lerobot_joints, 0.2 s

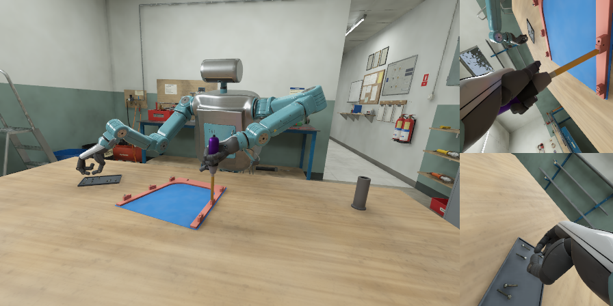R joints 55 11 -9 78 -13 -92 53, 674 -334 29, 8 5 -100, 62 -78 1, 0, tips 18 37 106, 18 57 108, 7 44 74. L joints 125 53 -133 104 114 10 -93, 669 211 159, 93 -2 -37, 3 100 2, 0, tips 65 -96 79, 21 -30 75, 5 -27 62. Torso joints 185. Base. Camera 1193 523 353, -89 -39 -24, -41 91 4
{"right_j1.pos": 55.2, "right_j2.pos": 11.2, "right_j3.pos": -9.1, "right_j4.pos": 78.3, "right_j5.pos": -12.8, "right_j6.pos": -91.7, "right_j7.pos": 52.8, "right_grip.pos": 0, "right_thumb_x.pos": 17.6, "right_thumb_y.pos": 36.7, "right_thumb_z.pos": 106.3, "right_index_x.pos": 18.5, "right_index_y.pos": 56.8, "right_index_z.pos": 107.9, "right_middle_x.pos": 6.6, "right_middle_y.pos": 43.8, "right_middle_z.pos": 74.1, "left_j1.pos": 125.2, "left_j2.pos": 53.4, "left_j3.pos": -133.1, "left_j4.pos": 103.6, "left_j5.pos": 114.3, "left_j6.pos": 10.1, "left_j7.pos": -93.4, "left_grip.pos": 0, "left_thumb_x.pos": 65.4, "left_thumb_y.pos": -95.9, "left_thumb_z.pos": 78.8, "left_index_x.pos": 20.9, "left_index_y.pos": -29.6, "left_index_z.pos": 74.7, "left_middle_x.pos": 4.9, "left_middle_y.pos": -27.1, "left_middle_z.pos": 61.9, "t1.pos": 184.8, "forward.pos": 0.0, "left.pos": 0.0, "turn_left.pos": 0.0}

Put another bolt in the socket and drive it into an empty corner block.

{"right_j1.pos": 55.1, "right_j2.pos": 11.0, "right_j3.pos": -9.1, "right_j4.pos": 76.8, "right_j5.pos": -13.0, "right_j6.pos": -90.3, "right_j7.pos": 53.1, "right_grip.pos": 1, "right_thumb_x.pos": 17.5, "right_thumb_y.pos": 37.2, "right_thumb_z.pos": 106.0, "right_index_x.pos": 18.1, "right_index_y.pos": 56.7, "right_index_z.pos": 107.9, "right_middle_x.pos": 6.5, "right_middle_y.pos": 43.9, "right_middle_z.pos": 74.2, "left_j1.pos": 114.1, "left_j2.pos": 59.1, "left_j3.pos": -122.0, "left_j4.pos": 101.7, "left_j5.pos": 89.8, "left_j6.pos": 10.1, "left_j7.pos": -72.4, "left_grip.pos": 0, "left_thumb_x.pos": 64.6, "left_thumb_y.pos": -95.4, "left_thumb_z.pos": 80.1, "left_index_x.pos": 21.5, "left_index_y.pos": -30.0, "left_index_z.pos": 67.1, "left_middle_x.pos": 5.5, "left_middle_y.pos": -32.3, "left_middle_z.pos": 57.4, "t1.pos": 190.5, "forward.pos": 0.0, "left.pos": 0.0, "turn_left.pos": 0.0}
